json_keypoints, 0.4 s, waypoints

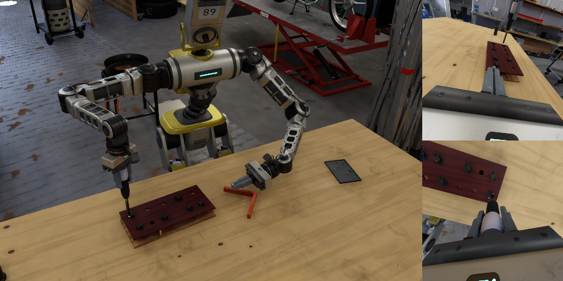R 384 -430 965, 1 0 -100, 55 -84 0, 34. L 452 -50 863, 0 -98 -19, -100 0 0, 2. Base. Camera 1428 -606 1794, -76 36 -55, 42 91 0
{"right": {"points": [383.4, -430.7, 1084.5, 369.1, -407.4, 964.6, 398.9, -452.8, 964.5]}, "left": {"points": [452.5, 67.9, 885.9, 441.2, -49.8, 862.5, 462.9, -49.8, 862.5]}, "base": [0.0, 0.0, 0.000]}

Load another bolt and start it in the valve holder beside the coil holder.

{"right": {"points": [384.8, -430.9, 1102.4, 380.2, -421.7, 982.4, 390.5, -438.9, 982.4]}, "left": {"points": [452.3, 67.9, 885.4, 441.7, -49.8, 862.1, 462.2, -49.8, 862.1]}, "base": [-0.1, 0.0, 0.000]}
